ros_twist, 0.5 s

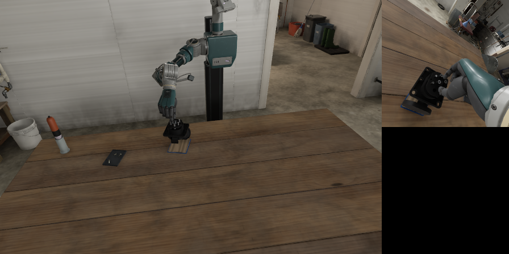R 708 -354 181, 5 2 -100, 96 -29 4, 14, tips 15 27 124, 15 67 126, 6 44 73, -10 41 66, -21 39 59. Base. Camera 1659 -336 761, -83 6 -56, 11 99 -6

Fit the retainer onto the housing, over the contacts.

twist: {linear: {x: -0.002, y: 0.001, z: 0.017}, angular: {x: 0.00, y: 0.00, z: 0.00}}
gripper: {position: 0.014}
thumb: {thumb_x: 0.000, thumb_y: 0.000, thumb_z: 0.000}
index: {index_x: 0.000, index_y: 0.000, index_z: 0.000}
middle: {middle_x: 0.000, middle_y: 0.000, middle_z: 0.000}
ring: {ring_x: 0.000, ring_y: 0.000, ring_z: 0.000}
little: {little_x: 0.000, little_y: 0.000, little_z: 0.000}
cmd_vel: {linear: {x: 0.000, y: 0.000}, angular: {z: 0.000}}
